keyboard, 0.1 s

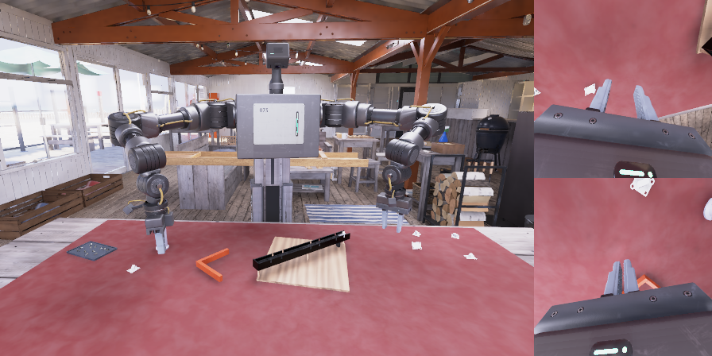R -327 430 829, 4 100 1, -17 0 99, 6. L 460 436 1008, 5 100 8, -75 -2 66, 40. Base. Camera 527, 0 24 97, 100 0 0

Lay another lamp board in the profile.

R> a6 f4 w1 i1 e1 l6 z9
